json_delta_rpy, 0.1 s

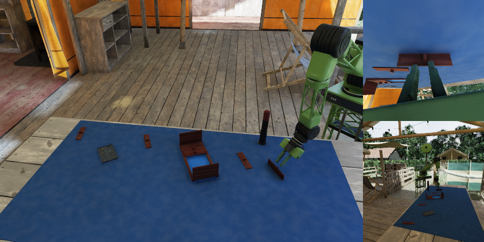R 780 8 43, 58 -15 -80, 8 99 -13, 23. Base. Camera 1841 624 1097, -48 -68 -56, -80 59 -3

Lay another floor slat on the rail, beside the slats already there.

{"arm": {"position": {"x": -0.9, "y": 1.4, "z": -1.6}, "rotation": {"roll": 1.4, "pitch": -2.5, "yaw": -3.0}}}
